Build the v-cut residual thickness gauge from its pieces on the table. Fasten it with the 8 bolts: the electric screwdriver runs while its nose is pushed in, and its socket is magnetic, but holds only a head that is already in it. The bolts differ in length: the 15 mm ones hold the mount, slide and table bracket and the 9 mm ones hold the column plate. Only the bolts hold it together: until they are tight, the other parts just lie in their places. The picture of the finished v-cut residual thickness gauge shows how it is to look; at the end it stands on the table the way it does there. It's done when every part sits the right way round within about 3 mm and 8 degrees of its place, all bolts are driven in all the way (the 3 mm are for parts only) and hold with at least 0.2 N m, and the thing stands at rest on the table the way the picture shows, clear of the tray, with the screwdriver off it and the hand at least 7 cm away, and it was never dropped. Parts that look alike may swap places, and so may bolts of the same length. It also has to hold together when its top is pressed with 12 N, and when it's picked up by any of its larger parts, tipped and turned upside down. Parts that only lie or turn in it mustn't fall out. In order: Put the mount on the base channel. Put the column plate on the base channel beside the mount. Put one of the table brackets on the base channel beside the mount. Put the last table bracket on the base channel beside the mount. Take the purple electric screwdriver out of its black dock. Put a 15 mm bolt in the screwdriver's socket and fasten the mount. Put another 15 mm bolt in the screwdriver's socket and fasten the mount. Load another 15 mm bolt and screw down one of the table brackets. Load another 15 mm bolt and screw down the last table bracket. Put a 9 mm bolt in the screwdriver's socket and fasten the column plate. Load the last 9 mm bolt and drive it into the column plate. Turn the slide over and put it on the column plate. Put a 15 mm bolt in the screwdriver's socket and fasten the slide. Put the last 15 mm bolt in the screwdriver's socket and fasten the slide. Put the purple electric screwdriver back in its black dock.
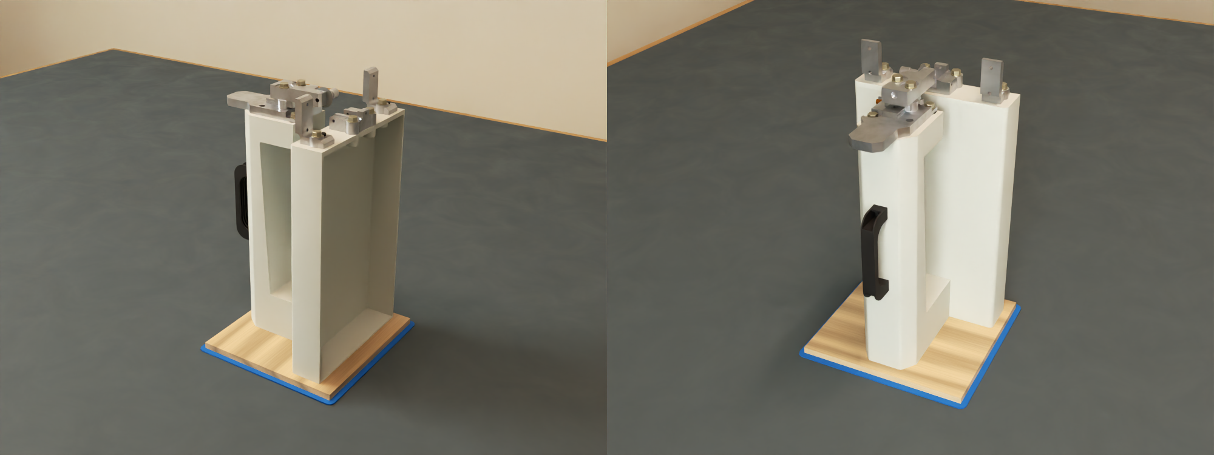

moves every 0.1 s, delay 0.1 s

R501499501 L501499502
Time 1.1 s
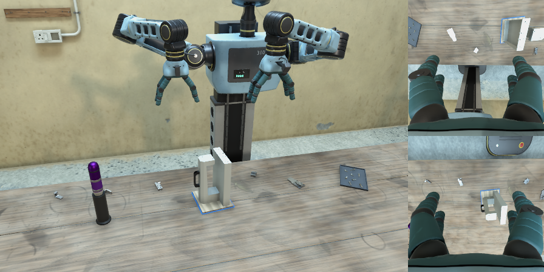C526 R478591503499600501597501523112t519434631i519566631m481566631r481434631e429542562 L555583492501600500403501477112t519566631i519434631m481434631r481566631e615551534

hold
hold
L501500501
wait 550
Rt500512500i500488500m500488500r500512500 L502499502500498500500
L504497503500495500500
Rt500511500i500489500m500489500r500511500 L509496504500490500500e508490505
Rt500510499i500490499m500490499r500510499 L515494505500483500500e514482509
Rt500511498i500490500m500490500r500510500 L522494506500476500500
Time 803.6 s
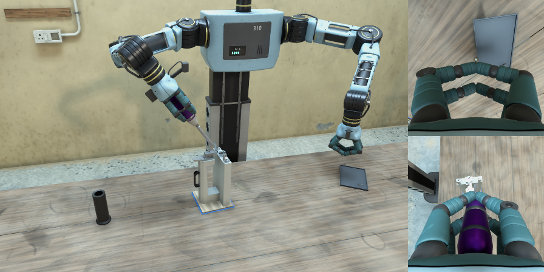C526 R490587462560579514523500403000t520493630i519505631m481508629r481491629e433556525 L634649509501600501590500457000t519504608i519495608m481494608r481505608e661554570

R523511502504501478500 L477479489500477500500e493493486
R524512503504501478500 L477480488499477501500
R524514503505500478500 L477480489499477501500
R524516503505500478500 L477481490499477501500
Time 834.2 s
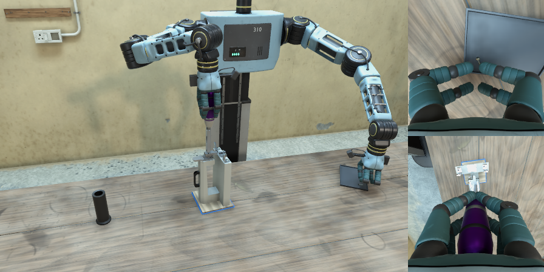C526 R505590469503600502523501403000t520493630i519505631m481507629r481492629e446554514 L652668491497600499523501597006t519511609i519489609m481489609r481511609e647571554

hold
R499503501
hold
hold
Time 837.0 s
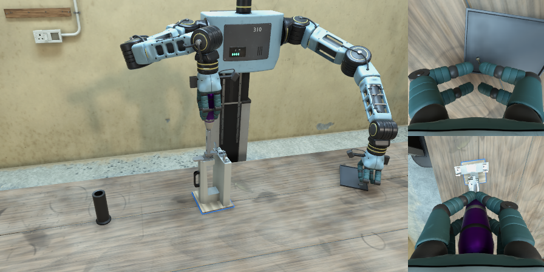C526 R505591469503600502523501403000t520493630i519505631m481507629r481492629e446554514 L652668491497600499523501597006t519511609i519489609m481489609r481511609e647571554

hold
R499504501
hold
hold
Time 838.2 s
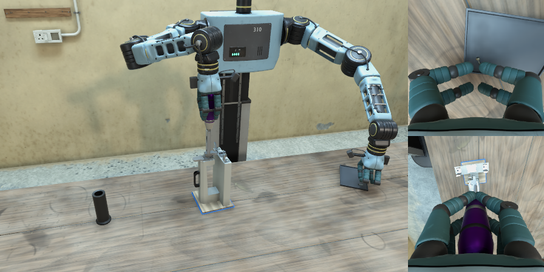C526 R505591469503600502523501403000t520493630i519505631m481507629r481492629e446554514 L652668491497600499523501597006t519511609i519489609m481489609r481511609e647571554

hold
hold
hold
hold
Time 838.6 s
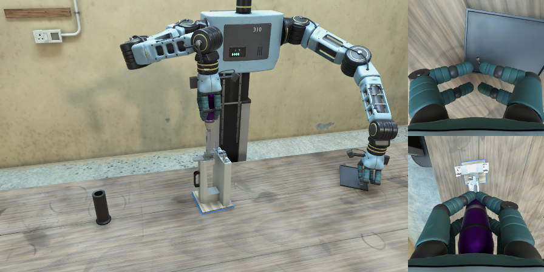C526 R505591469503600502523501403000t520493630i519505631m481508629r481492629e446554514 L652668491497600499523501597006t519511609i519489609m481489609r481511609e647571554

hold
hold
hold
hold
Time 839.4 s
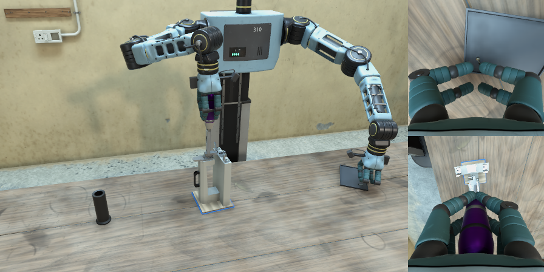C526 R505591469503600502523501403000t520493630i519505631m481508629r481492629e446554514 L652668491497600499523501597006t519511609i519489609m481489609r481511609e647571554

hold
hold
hold
hold
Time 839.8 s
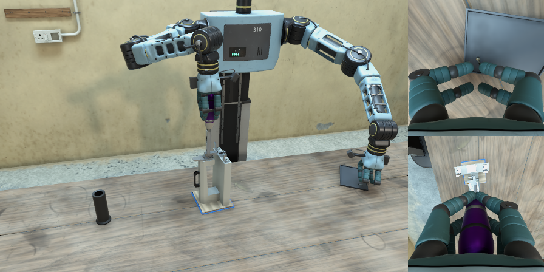C526 R505591469503600502523501403000t520493630i519505631m481508629r481492629e446554514 L652668491497600499523501597006t519511609i519489609m481489609r481511609e647571554

hold
hold
hold
hold
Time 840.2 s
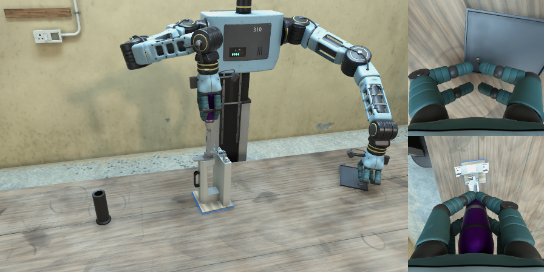C526 R505591469503600502523501403000t520493630i519505631m481508629r481492629e446554514 L652668491497600499523501597006t519511609i519489609m481489609r481511609e647571554

hold
hold
hold
hold
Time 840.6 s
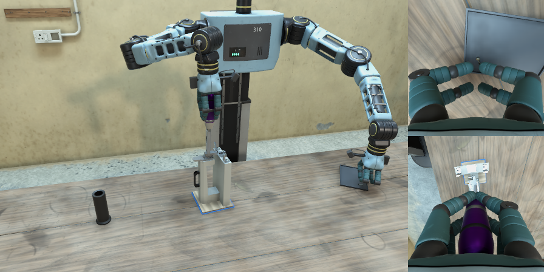C526 R505591469503600502523501403000t520493630i519505631m481508629r481492629e446554514 L652668491497600499523501597006t519511609i519489609m481489609r481511609e647571554

hold
hold
hold
hold
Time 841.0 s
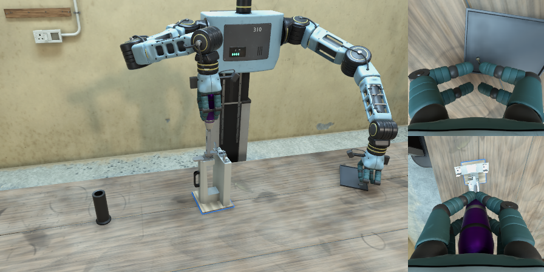C526 R505591469503600502523501403000t520493630i519505631m481508629r481492629e446554514 L652668491497600499523501597006t519511609i519489609m481489609r481511609e647571554

hold
hold
hold
hold
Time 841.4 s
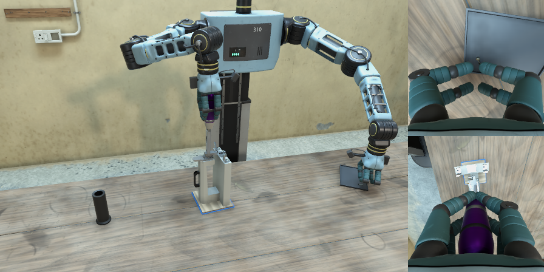C526 R505591469503600502523501403000t520493630i519505631m481508629r481492629e446554514 L652668491497600499523501597006t519511609i519489609m481489609r481511609e647571554

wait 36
R498502501 L500500501500499500500
R498500501 L501503502500497500500
R499498501 L503506503500495500500
R499494501 L505510505500492499500
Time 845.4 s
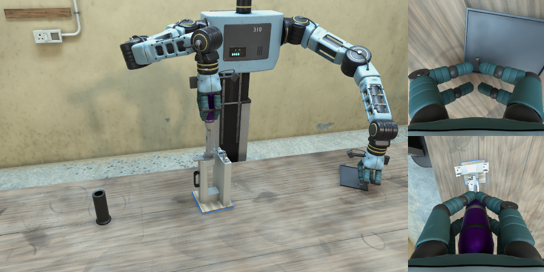C526 R505591469503600502523501403000t520493630i519505631m481508629r481492629e446554514 L653669491497600499521501598006t519511609i519489609m481489609r481511609e647571554

R500492501 L505512505500491499500
R500488501 L503512504500493499500
R500486502 L502510503
R500488503 L501508503
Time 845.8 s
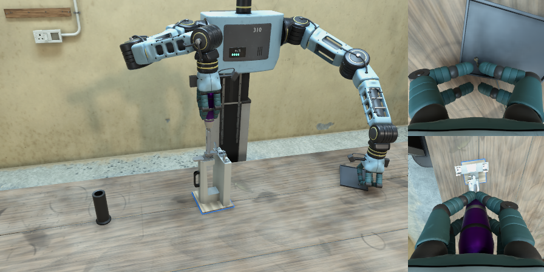C526 R505588468503600502523501403000t520493630i519505631m481508629r481492629e446553514 L654673492497600500512501599006t519511609i519489609m481489609r481511609e646574554

L500506502
R500496501 L499504501
hold
Li500500501
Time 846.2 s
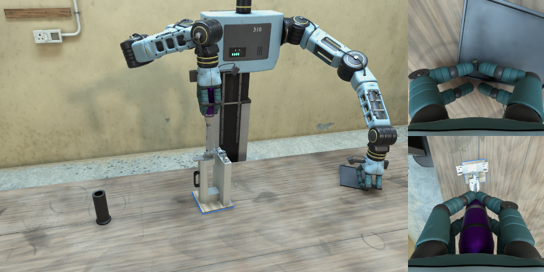C526 R505586469503600502523501403000t520493630i519505631m481508629r481492629e446553514 L655675493498600499512501599006t519511609i519489608m481489609r481511609e645575554

R500499501
Lt500496501i500504501m500505500r500496501
hold
Lt500496501i500504501m500505500r500495500
Lm500502500r500497500
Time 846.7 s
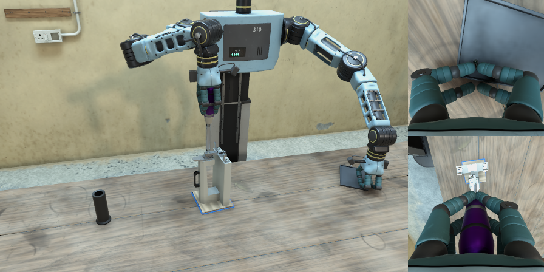C526 R505586469503600502523501403000t520493630i519505631m481508629r481492629e446553514 L654675492498600499512501599000t519507608i519493608m481493609r481508609e644575554

Lt500498499i500503498m500504497r500496497
hold
Lt500498499i500503498m500505497r500496497
hold
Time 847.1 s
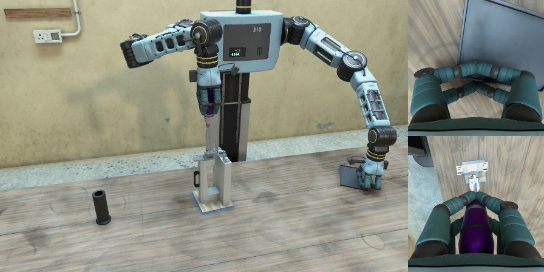C526 R505586469503600502523501403000t520493630i519505631m481508629r481492629e446553514 L654675492497600499512501599000t519506608i519494607m481494609r481506609e644575554

Li500502500
L500500502
L500495502
L500491502
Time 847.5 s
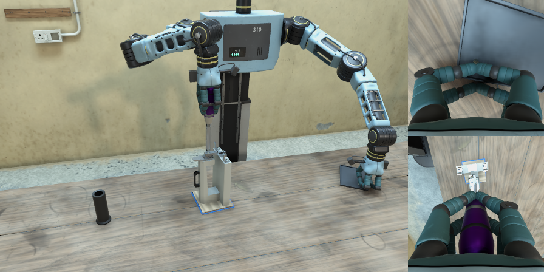C526 R505586469503600502523501403000t520493630i519505631m481508629r481492629e446553514 L654675492497600499512501599000t519505607i519495607m481494609r481506609e645575554

L500487502r500496497
L500487502t500498499i500503498m500505497r500495497
L500491502i500504498m500506496r500494496
hold
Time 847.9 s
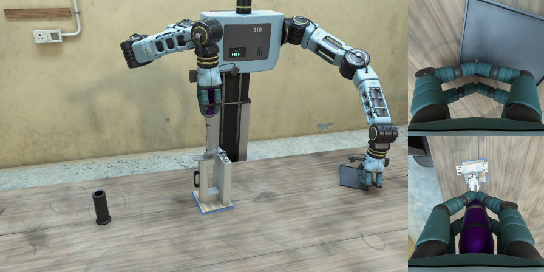C526 R505586469503600502523501403000t520493630i519505631m481508629r481492629e446553514 L654671493498600499512501599000t519505608i519495608m481494609r481506609e647572555

Lt500497498i500505497m500507495r500493495
Li500506496r500492495
Lt500496497m500508494r500492494
Li500507495r500491494
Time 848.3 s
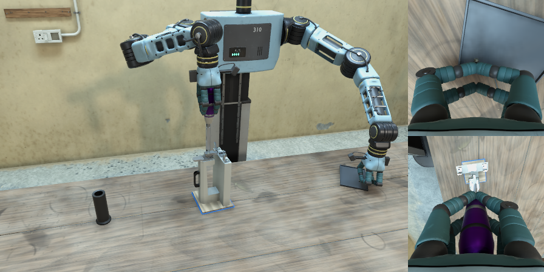C526 R505586469503600502523501403000t520493630i519505631m481508629r481492629e446553514 L655671493498600499512501599000t519505608i519495608m481495609r481506609e647572555

Lt500495496m500509493r500491493
Li500508494r500490493
Lm500510492r500490492
Lt500494496i500509493m500511492
Lt500494495i500509492m500511491r500489491
Lt500493495i500510492m500512491
Lm500512490
hold
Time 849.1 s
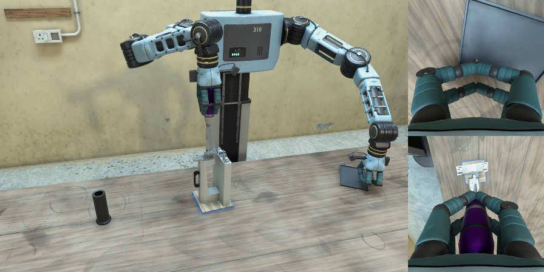C526 R505586469503600502523501403000t520493630i519505631m481508629r481492629e446553514 L655671493498600499512501599000t519505608i519495608m481495609r481505609e647572555

hold
Li500510491
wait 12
R500499501500500499500 L499496501
R501499501500500497500 L497491501500499500500
R501501500501500494500 L493483500500498500500
R502502500502500490500 L488473498500497500500
R502504499503500486500 L480463496500496500500e510477502
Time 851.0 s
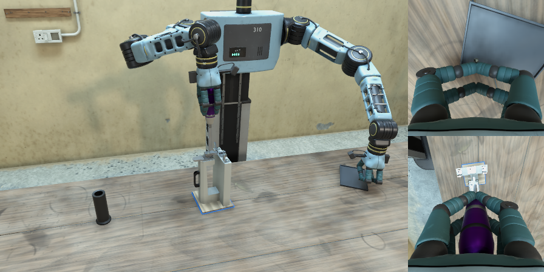C526 R506587469507600503523501403000t520493630i519505631m481508629r481492629e446553514 L653668492498600499511501599000t519505608i519495608m481495609r481505609e649571556

R503506498503500482500 L471455494500495500500
R503507497504500480500 L463452493500495500500
R504508497504500479500 L458452492500494501500
R504508498504501478500 L455455492500494501500e498478492
